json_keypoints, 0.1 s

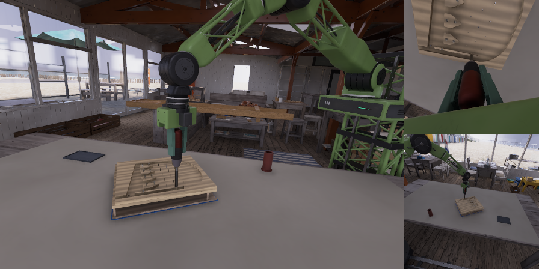R 1047 280 161, 0 1 -100, -83 -56 0, 32. Base. Camera 1117 843 379, -24 -93 -26, -97 24 5
{"arm": {"points": [1047.4, 279.0, 281.2, 1068.5, 295.1, 161.3, 1025.4, 265.6, 161.1]}, "base": [0.0, 0.0, 0.000]}

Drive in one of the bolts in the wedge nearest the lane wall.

{"arm": {"points": [1048.5, 278.4, 291.2, 1056.5, 285.4, 171.2, 1040.0, 274.1, 171.1]}}
